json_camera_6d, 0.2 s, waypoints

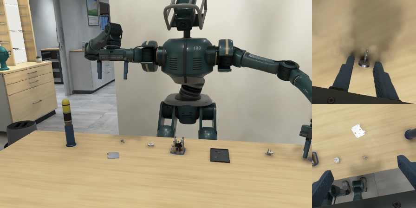R -196 -123 1156, -2 100 3, -98 -3 19, 110. L 623 214 1030, -18 98 12, 60 21 -77, 33. Base. Camera 530, -3 -96 -28
{"right": {"position": [-0.196, -0.123, 1.156], "rotation": [-0.190, 0.021, -0.982, -0.981, -0.029, 0.190], "gripper": 0.110}, "left": {"position": [0.623, 0.214, 1.030], "rotation": [0.776, 0.062, 0.627, 0.605, 0.207, -0.769], "gripper": 0.033}, "base": [0.000, 0.000, 0.000]}

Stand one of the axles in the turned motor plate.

{"right": {"position": [-0.196, -0.122, 1.156], "rotation": [-0.179, 0.025, -0.984, -0.984, -0.022, 0.178], "gripper": 0.110}, "left": {"position": [0.623, 0.216, 1.030], "rotation": [0.777, 0.061, 0.627, 0.605, 0.205, -0.769], "gripper": 0.028}, "base": [0.000, 0.000, 0.000]}
